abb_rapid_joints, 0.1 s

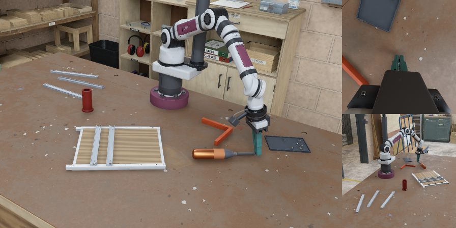R joints -62 58 73 3 56 -102, 197 478 30, -17 15 -97, 68 74 0, 2. Camera 1260 738 690, -77 -44 -46, -52 85 6
MoveAbsJ [-61.6,57.5,73.1,2.6,55.7,-102.3], vmax, fine, tool0;
g_MoveTo 1.8;

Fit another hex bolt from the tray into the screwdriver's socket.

MoveAbsJ [-61.5,57.6,73.2,2.6,55.5,-102.4], vmax, fine, tool0;
g_MoveTo 16.8;
